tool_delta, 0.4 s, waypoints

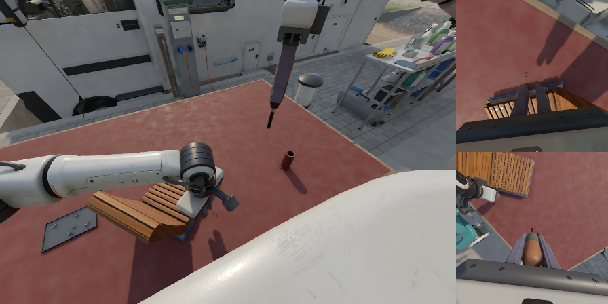R 122 196 355, 0 100 -1, 32 1 95, 33. L -70 491 173, -5 100 2, -49 -1 -87, 17. Base. Head -25 50. Camera 554, 0 77 64, 100 0 0

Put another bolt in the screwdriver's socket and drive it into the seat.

R489524479499500523467 L502498520501500500495 B500500500
